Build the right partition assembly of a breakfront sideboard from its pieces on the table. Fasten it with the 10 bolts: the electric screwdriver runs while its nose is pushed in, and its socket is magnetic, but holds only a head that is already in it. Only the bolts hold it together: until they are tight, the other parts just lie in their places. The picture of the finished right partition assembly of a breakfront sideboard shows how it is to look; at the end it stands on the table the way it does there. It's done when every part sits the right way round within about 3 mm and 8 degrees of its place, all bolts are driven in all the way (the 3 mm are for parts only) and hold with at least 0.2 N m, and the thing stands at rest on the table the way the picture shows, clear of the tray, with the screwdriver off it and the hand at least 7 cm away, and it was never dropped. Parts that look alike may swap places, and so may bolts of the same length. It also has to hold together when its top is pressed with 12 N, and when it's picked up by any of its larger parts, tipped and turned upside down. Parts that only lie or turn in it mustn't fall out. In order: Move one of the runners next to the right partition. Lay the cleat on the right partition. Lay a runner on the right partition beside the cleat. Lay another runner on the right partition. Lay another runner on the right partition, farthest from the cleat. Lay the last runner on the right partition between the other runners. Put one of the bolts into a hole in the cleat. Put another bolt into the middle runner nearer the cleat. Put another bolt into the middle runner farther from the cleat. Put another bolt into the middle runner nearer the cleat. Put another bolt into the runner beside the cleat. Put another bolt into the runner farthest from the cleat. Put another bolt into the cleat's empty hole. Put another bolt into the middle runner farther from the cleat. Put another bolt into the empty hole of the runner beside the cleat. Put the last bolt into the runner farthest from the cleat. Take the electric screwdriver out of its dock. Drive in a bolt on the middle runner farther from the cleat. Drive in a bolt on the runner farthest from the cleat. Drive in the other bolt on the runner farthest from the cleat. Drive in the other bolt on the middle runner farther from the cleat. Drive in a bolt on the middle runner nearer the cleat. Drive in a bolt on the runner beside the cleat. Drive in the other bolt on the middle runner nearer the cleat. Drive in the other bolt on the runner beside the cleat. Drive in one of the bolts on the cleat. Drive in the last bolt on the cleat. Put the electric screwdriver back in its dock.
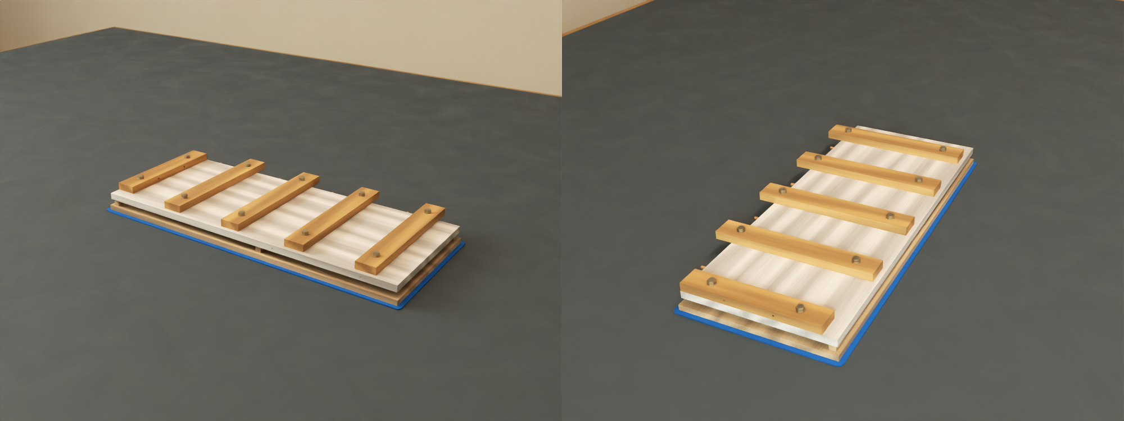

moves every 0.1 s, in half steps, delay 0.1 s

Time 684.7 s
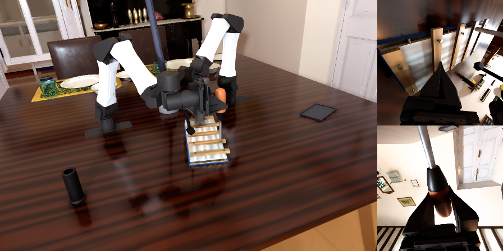C528 R524596469596500529471500596037 L504630499493576435489435425000

hold
hold
hold
hold
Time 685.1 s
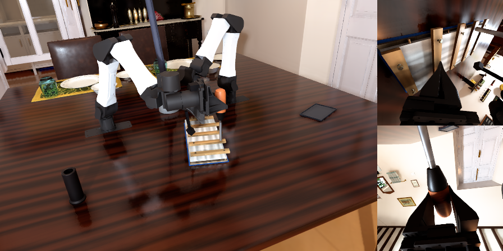C528 R524596469596500529471499596037 L504630499493576435489435425000

hold
hold
hold
hold
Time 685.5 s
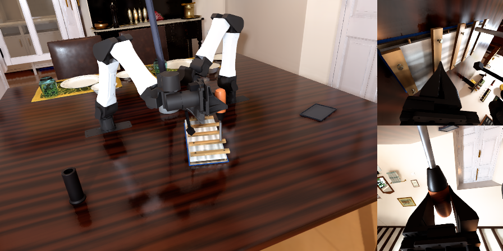C528 R524596469596500529471499596037 L504630499493576435489435425000

hold
hold
R474626517
hold
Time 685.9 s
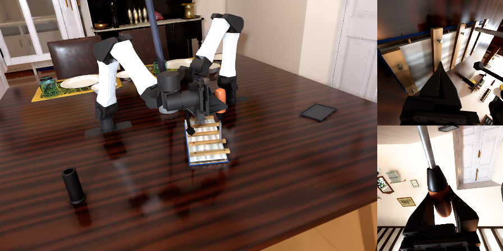C528 R524597469596500529471500596037 L504630499493576435489435425000

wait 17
R478610516528500535500
R486570509517500523500
R493524502508500509500
R498480496498500496500
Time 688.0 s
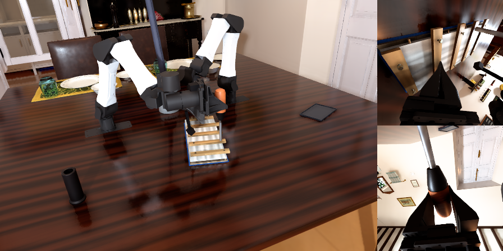C528 R524595469596499529471500596037 L504630499493576435489435425000

R503442497489500485500
R505408497481502476500
R505382497477502469500
R502366494475502465500
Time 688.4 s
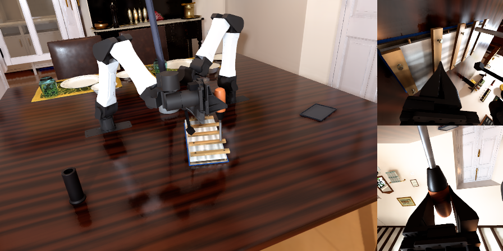C528 R524594469596499529471501596037 L504630499493576435489435425000

R502354494474502463500
R501344499472502462500
R500346503475500465500
R500376516481496473500
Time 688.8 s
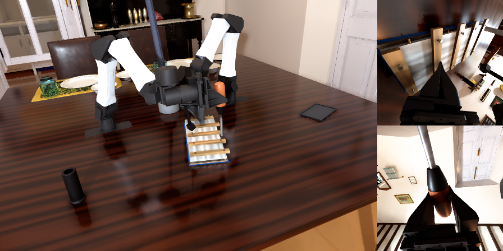C528 R524585469595494529471507596037 L504630499493576435489435425000

R500416530489494482500
R499452550492490491500
R494470564494488492500
R490474569494488492500
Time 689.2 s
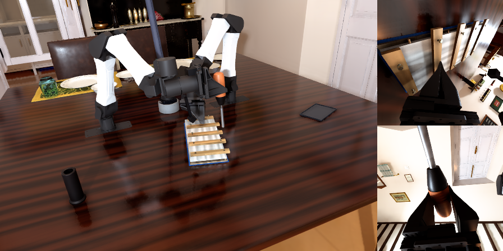C528 R524584476594495534466505594037 L504630499493576435489435425000

R490468563491488489500
R493460553489490485500
R497462537489492482500
R501476520489494482500
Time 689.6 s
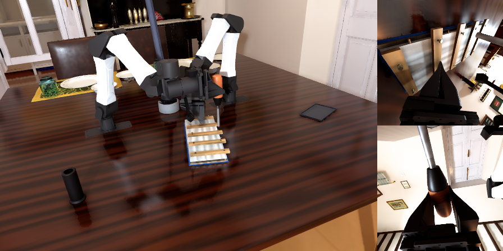C528 R523588486592498540460501592037 L504630499493576435489435425000

R505484507490498484500
R506480502
R506476502
hold
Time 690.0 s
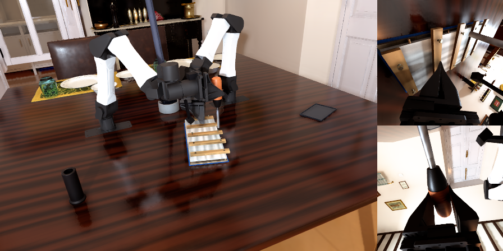C528 R523590486592497540460502592037 L505630499493576435489435425000

R506470502492498488500
hold
hold
hold
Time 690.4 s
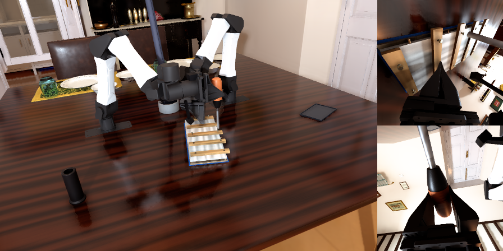C528 R522591486592498540460501592037 L504630499493576435489435425000

hold
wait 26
R507466495
R505466491491500486500
R507468493
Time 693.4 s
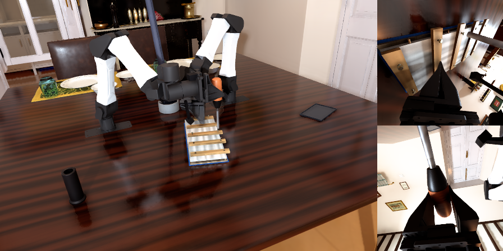C528 R522592486592498540460501592037 L504630499493576435489435425000

R507468493
R508468494491500486500
R505470494492500488500
R503492497498500496500
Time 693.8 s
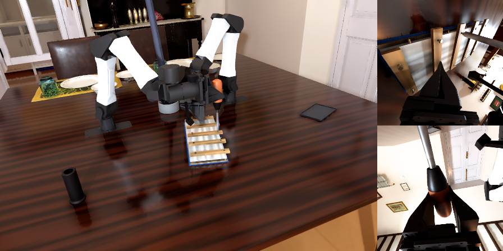C528 R522593486592499540460500592037 L504630499493576435489435425000

R500510500500500503500
R500512500502500504500
R499512499
hold
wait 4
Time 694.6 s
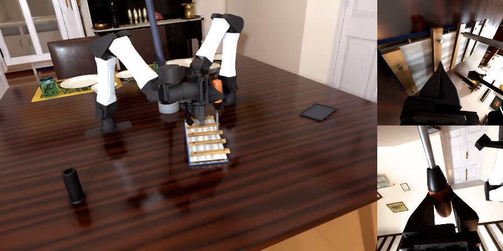C528 R522593486592500540460499592037 L504630499493576435489435425000

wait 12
R499514499
R496528502505500510500
R493546505510500516500
R489566504513500522500
R485584508516500527500
R481602513519500533500
R475620513522500538500
R472622513524500540500
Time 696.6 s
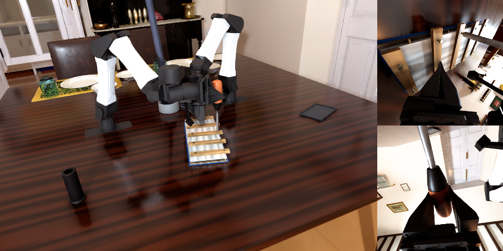C528 R522595486592500540460499592037 L504630499493576435489435425000

R473620516
hold
hold
hold
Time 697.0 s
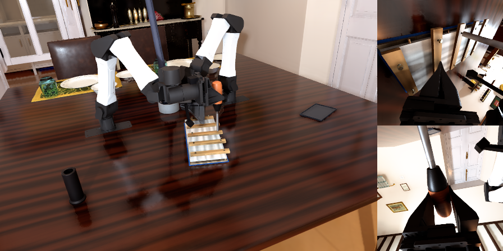C528 R522595486592500540460500592037 L504630499493576435489435425000

hold
R474618514
hold
hold
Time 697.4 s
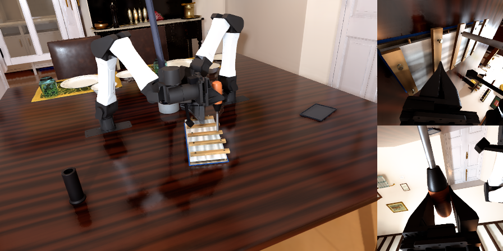C528 R522596486592500540460499592037 L504630499493576435489435425000

hold
hold
hold
hold
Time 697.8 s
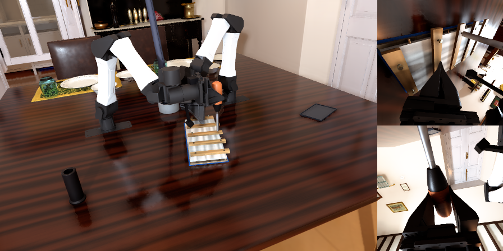C528 R522596486592500540460500592037 L504630499493576435489435425000

hold
hold
R474616514524500542500
hold
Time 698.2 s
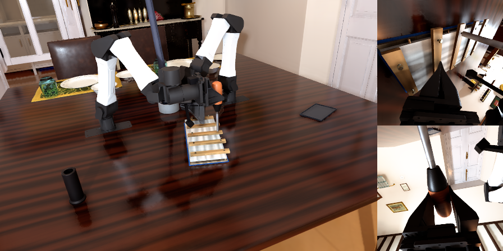C528 R522596486592500540460500592037 L504630499493576435489435425000

hold
hold
R474618514
hold
